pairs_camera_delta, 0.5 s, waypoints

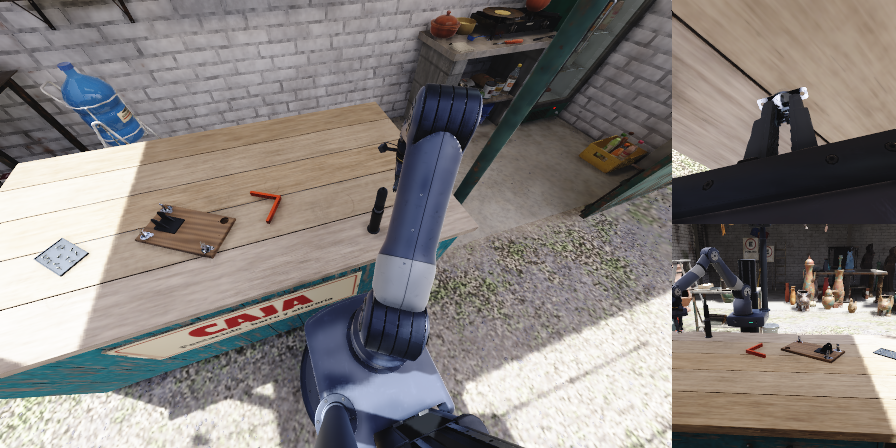R 235 -151 859, 0 57 82, 20 -81 55, 13. Base. Camera 1469, 0 -57 -82

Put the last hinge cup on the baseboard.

position x=-35 y=-23 z=+10 rotation rx=+0.0 ry=-18.4 rz=-26.7 grip=-13 | base forward=+0 left=+0 turn_left=+0.0
